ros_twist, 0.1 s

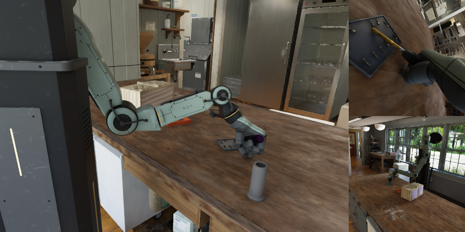R 117 -615 5, -39 0 -92, 15 -99 -6, 0, tips 44 76 123, 27 48 79, 7 48 79, -13 44 72. Base. Camera -622 -312 425, 95 -3 -32, -3 -100 2

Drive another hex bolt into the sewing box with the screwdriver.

twist: {linear: {x: 0.002, y: 0.014, z: 0.002}, angular: {x: 0.08, y: 0.04, z: -0.17}}
gripper: {position: 0.000}
thumb: {thumb_x: 0.000, thumb_y: 0.000, thumb_z: 0.000}
index: {index_x: 0.000, index_y: 0.000, index_z: 0.000}
middle: {middle_x: 0.000, middle_y: 0.000, middle_z: 0.000}
ring: {ring_x: 0.000, ring_y: 0.000, ring_z: 0.000}
cmd_vel: {linear: {x: 0.000, y: 0.000}, angular: {z: 0.00}}
